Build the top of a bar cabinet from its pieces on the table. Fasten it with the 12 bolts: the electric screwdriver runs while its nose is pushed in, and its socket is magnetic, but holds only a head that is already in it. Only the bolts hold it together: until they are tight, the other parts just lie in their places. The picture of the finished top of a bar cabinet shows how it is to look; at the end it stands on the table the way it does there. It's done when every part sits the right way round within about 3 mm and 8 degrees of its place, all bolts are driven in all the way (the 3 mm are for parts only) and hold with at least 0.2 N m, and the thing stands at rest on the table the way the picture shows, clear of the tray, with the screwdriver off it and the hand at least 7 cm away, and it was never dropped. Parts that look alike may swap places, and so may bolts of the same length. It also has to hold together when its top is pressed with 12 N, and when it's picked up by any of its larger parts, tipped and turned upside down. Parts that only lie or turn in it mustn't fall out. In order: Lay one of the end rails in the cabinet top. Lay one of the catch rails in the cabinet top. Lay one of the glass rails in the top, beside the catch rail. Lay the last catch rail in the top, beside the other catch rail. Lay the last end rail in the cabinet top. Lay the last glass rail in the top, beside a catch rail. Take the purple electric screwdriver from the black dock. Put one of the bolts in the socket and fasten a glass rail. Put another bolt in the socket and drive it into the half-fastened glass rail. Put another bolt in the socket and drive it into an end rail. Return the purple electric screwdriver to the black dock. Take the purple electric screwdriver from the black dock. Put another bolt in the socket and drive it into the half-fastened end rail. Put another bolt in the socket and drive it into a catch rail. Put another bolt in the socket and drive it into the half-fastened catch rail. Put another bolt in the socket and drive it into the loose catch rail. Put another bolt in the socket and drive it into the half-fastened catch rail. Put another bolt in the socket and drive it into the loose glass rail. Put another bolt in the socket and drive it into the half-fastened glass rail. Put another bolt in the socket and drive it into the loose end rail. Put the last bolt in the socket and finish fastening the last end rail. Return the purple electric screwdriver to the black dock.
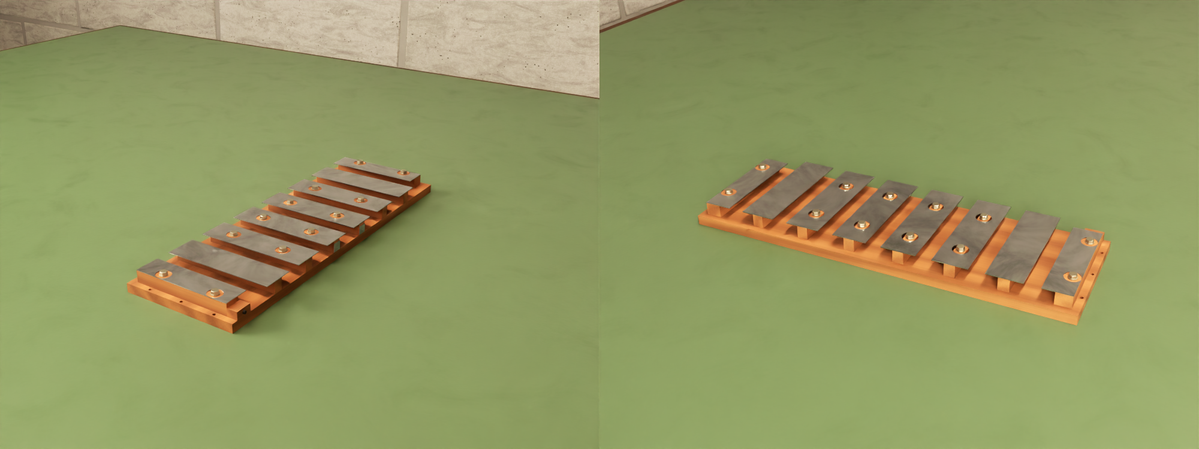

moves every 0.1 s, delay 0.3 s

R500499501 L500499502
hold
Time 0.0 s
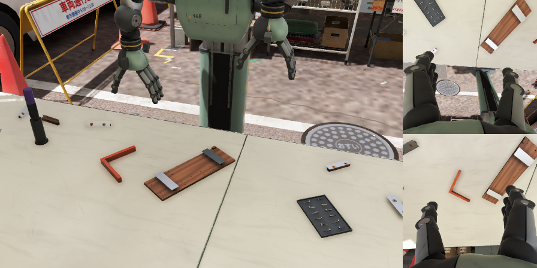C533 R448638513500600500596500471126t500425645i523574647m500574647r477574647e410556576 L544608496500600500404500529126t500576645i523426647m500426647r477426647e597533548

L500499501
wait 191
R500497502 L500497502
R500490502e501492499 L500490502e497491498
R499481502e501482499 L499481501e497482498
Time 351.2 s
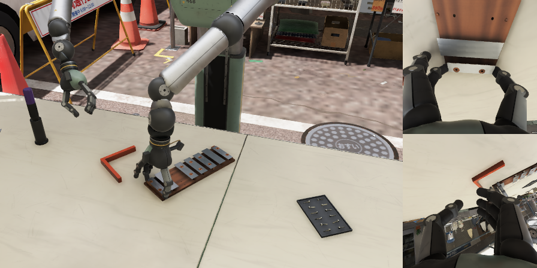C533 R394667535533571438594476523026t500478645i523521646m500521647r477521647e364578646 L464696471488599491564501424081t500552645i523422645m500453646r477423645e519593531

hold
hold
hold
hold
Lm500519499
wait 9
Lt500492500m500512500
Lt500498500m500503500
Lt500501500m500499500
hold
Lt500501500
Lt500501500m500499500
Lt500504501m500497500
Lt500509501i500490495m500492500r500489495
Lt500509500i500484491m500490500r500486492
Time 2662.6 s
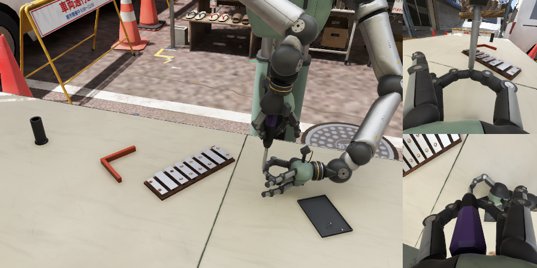C533 R548649474494599510594502534021t500478644i523587642m500517645r477578645e520556532 L547684474400500498498500600000t500508629i523413641m500494630r477423645e658641533

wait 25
R499499502
R499498502
R499498502
R499498502
hold
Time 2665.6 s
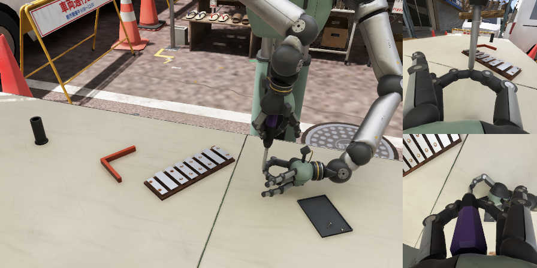C533 R548649474494599510594502534021t500479644i523587642m500517645r477578645e520555532 L547683474400500498498500600000t500508629i523413641m500494630r477423645e658641533

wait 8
R499498502
R499497502
R499496503
R500496503
R500497503500500499500
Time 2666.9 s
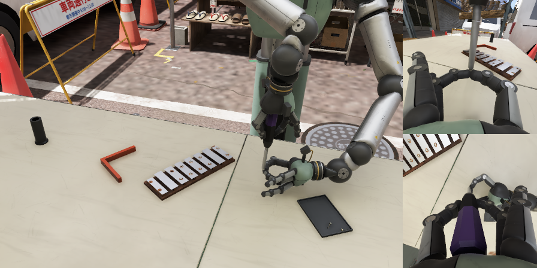C533 R548648474494599510594502534021t500478644i523587642m500517645r477578645e520555532 L547683474400500498498500600000t500508629i523413641m500494630r477423645e658641533

hold
hold
R500499502499500500500
hold
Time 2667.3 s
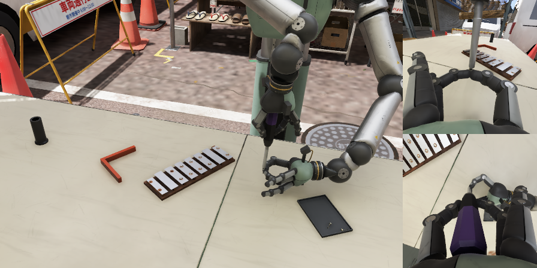C533 R548648474495599511594501534021t500478644i523587642m500517645r477578645e520555532 L547683474400500498498500600000t500508629i523413641m500494630r477423645e658641533

hold
hold
hold
hold
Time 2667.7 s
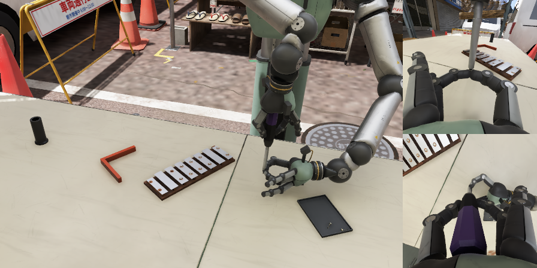C533 R548648474495599510594501534021t500478644i523587642m500517645r477578645e519555532 L547683474400500498498500600000t500508629i523413641m500494630r477423645e658641533

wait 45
R499498502
R499497502
R499497502500500501500
R500497502
R500497503
hold
hold
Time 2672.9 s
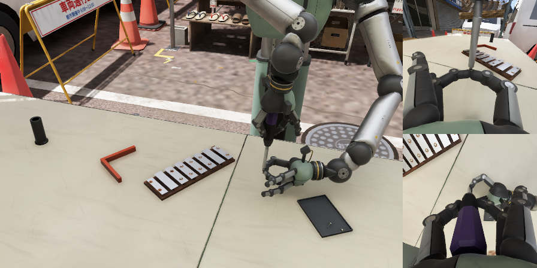C533 R548647474494599510594502534021t500478644i523587642m500517645r477578645e520555532 L547683474400500498498500600000t500508629i523413641m500494630r477423645e658641533

hold
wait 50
R499500501
R499502501
R499504502
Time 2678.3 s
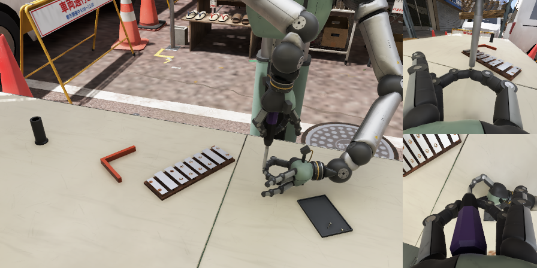C533 R548647474494599510594502535021t500478644i523587642m500517645r477578645e519554532 L547683474400500498498500600000t500508629i523413641m500494630r477423645e658641533

R499503502
hold
hold
hold
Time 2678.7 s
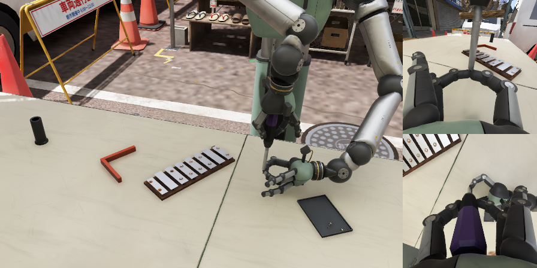C533 R548649474494599510594502535021t500478644i523587642m500517645r477578645e520555532 L547684474400500498498500600000t500508629i523413641m500494630r477423645e658641533

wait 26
R499498502
R499497502
hold
hold
hold
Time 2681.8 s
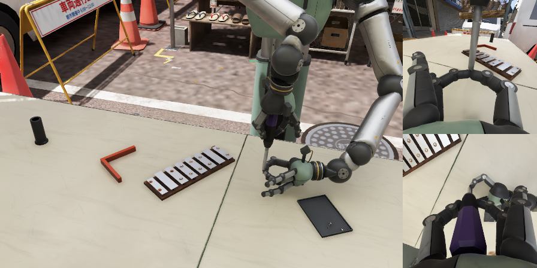C533 R548649474494599510594502535021t500478644i523587642m500517645r477578645e520555532 L546683474400500498498500600000t500508629i523413641m500494630r477423645e658641533

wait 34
Rm500466481
hold
hold
hold
hold
hold
hold
hold
hold
hold
hold
hold
hold
hold
hold
hold
hold
hold
hold
hold
hold
hold
hold
hold
hold
hold
hold
hold
hold
R499497502
R499495502
hold
R500497502
hold
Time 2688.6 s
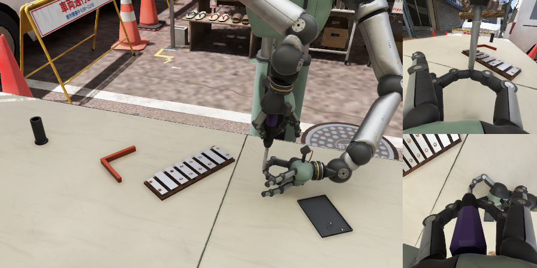C533 R548648474494599510594502535021t500478644i523587642m500517645r477578645e520555532 L547683474400500498498500600000t500508629i523413641m500494630r477423645e658641533

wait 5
Lm500506496
hold
hold
hold
hold
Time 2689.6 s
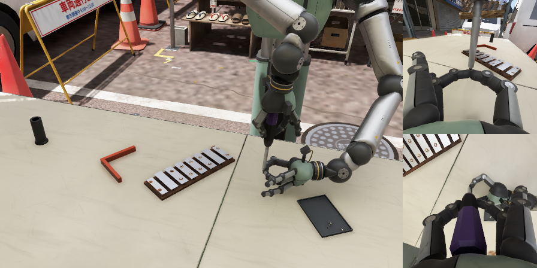C533 R548648474494599510594502535021t500478644i523587642m500517645r477578645e520555532 L547683474400500498498500600000t500509629i523413641m500494630r477423645e658641533

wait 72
R496498504500499500500 L503499501500500499500
R491498507500498499500 L508499501500500498500
R483498512499497499500e477492504 L515498498501500493500
R476499517498496499500 L521496492502500487500
R469498522498494498500 L526495484503499478500
R464496524499493498500 L528497478505499468500
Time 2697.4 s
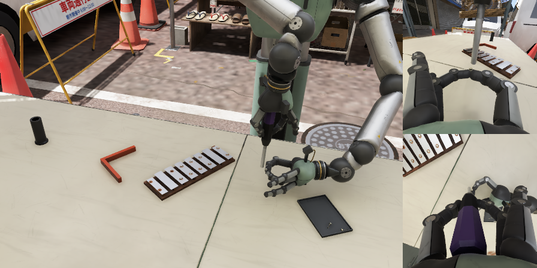C533 R545648476494599509593502537021t500478644i523587642m500517645r477578645e514553533 L550684473400505498498499600000t500509629i523413641m500494630r477423645e662640533

R461497525499492498500 L529501475506498462500
R460498525498492498500e456491520 L529505472506496458500e492457462
R461499525498492498500 L527507473505496457500
R460499527498492498500 L526505469504495457500
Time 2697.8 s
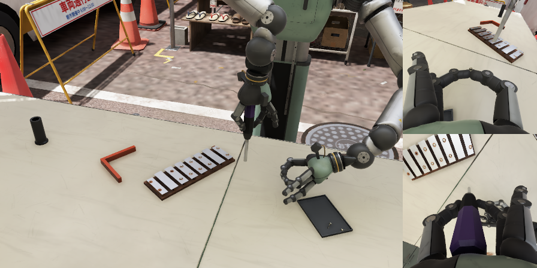C533 R529647486496600506588500547021t500478644i523587642m500517645r477578645e492548539 L563684464412547497493493600000t500508629i523413641m500495630r477423645e671626524

R459499527498492498500 L525507470503494458500
R459499525499492499500e467495527 L522509473502495461500
R463498523499493499500 L519511477502495467500
R469499522499494499500 L513514483501496475500
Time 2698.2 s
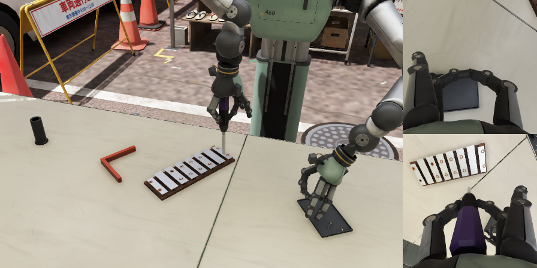C533 R512648496499600503582500557021t500478644i523587642m500517645r477578645e473545550 L576689451456590498480493598000t500508629i523413641m500495630r477423645e655610508

R477499518499495499500 L508516491500498485500
R485498513499497500500 L503516497499499493500
R493498507 L501515501
R499498503 L501512503
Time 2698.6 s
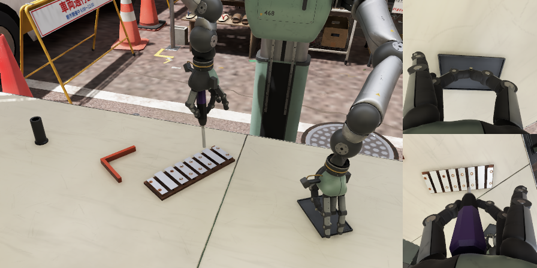C533 R499648504500600501577499564021t500478644i523587642m500517645r477578645e463544559 L583694443490600499473498596000t500508628i523413641m500495630r477423645e633603502

L501507503
hold
R501499500500499500500
hold
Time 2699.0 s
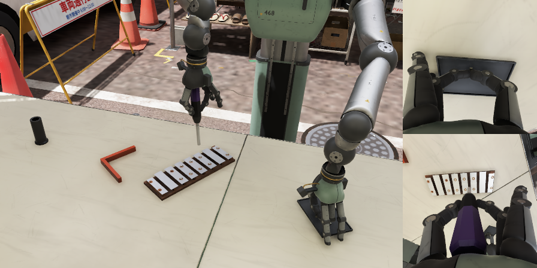C533 R495648506500600500576500566021t500478644i523587642m500517645r477578645e459544563 L584699442495600497472501596000t500508628i523413641m500495630r477422645e624604503

L501503503502501501500
hold
hold
hold
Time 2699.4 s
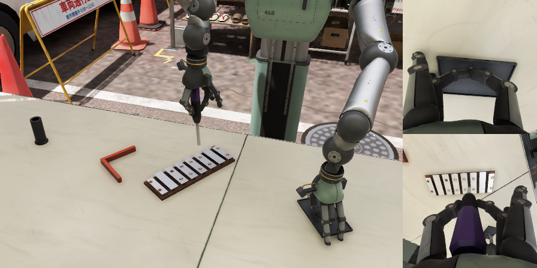C533 R495648506500600500575500566021t500478644i523587642m500517645r477578645e459544563 L584700442496600497472502596000t500508628i523413641m500495630r477422645e624604503

hold
L502503504
L502504505
hold
L502505505
L502505506
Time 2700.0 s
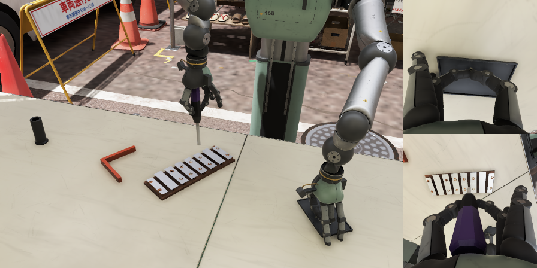C533 R495648506500600500575500566021t500478644i523587642m500517645r477578645e459544563 L584700442496600496472502596000t500508628i523413641m500495630r477423645e624604503

L501499501500500500500
hold
hold
hold
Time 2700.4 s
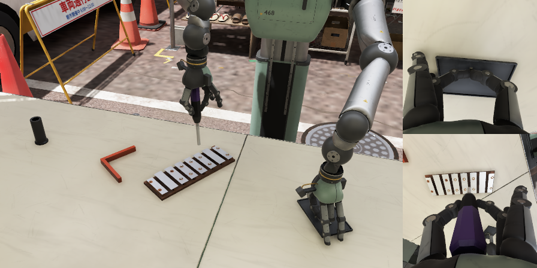C533 R495648506500600500575500566021t500478644i523587642m500517645r477578645e459544563 L584700442496600496473503596000t500508628i523413641m500495630r477421644e625604503

hold
hold
hold
hold
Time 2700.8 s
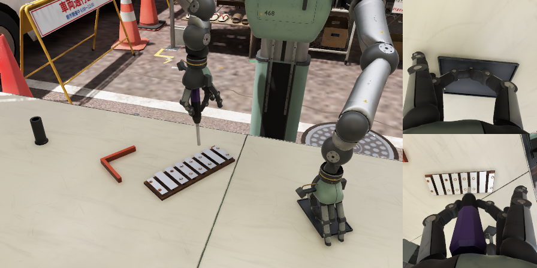C533 R496648506500600500575500566021t500479644i523587642m500517645r477578645e459544563 L584700441496600496472503596000t500508628i523413641m500495630r477422645e625604503

Lm500505497
hold
Li500499499m500504498
Lt500499499m500501499r500501500
Lt500501500i500499500m500499500r500501500
Li500498499r500501500
Lt500502500m500499500r500500501
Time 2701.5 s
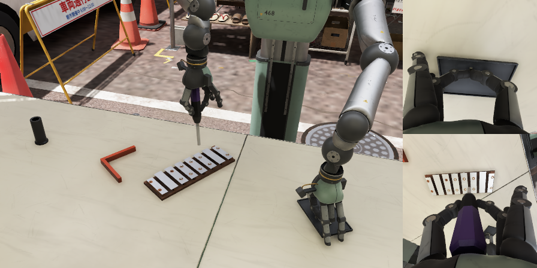C533 R496648506500600500575500566021t500478644i523587642m500517645r477578645e459544563 L584700442496600496472503596000t500508628i523413641m500495630r477421644e625604503

Lt500502500m500498500
Lt500503500m500497500
Lt500502500m500497500r500501500
hold
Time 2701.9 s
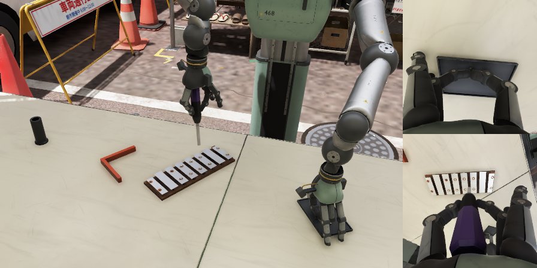C533 R496648506500600500575500566021t500478644i523587642m500517645r477578645e459544563 L584700442496600496472503596000t500509628i523413641m500494630r477420644e625604503

hold
Lr500501500
L501497502
L501493502
L501487502
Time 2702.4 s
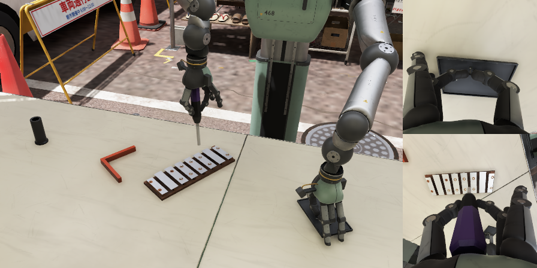C533 R496648506500600500575500566021t500478644i523587642m500517645r477578645e459544563 L584700442496600496472503596003t500512629i523413641m500491630r477420644e625604503

L501482502i500493495m500499500r500491496
L501479503i500490493r500487493
L501480503t500501500i500493495m500499500r500483490
L501485502i500490492r500486490
